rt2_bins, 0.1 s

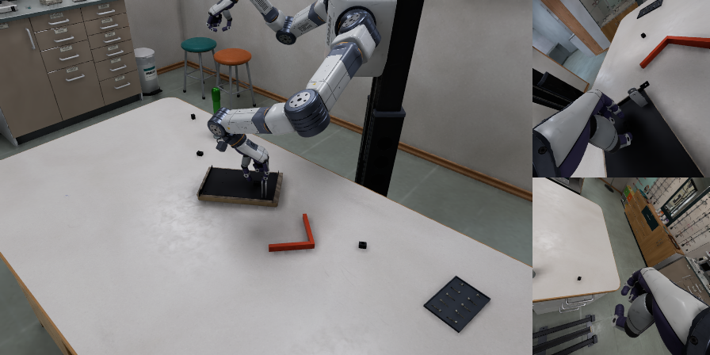R 550 -300 340, 0 0 -100, 99 17 0, 9, tips 17 30 106, 18 65 108, 6 44 74, -10 40 66, -21 39 59. L 376 358 59, -2 1 -100, 99 -11 -2, 17, tips 15 -24 124, 15 -69 125, 7 -43 72, -10 -41 64, -21 -39 58. Base. Camera 330 1448 856, 1 -81 -59, -100 -1 0

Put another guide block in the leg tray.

0 128 128 128 128 128 128 230 128 128 128 128 128 128 128 128 128 128 128 128 128 128 128 129 129 143 128 127 129 210 128 128 128 128 128 128 128 128 128 128 128 128 128 128 128 128 128 128
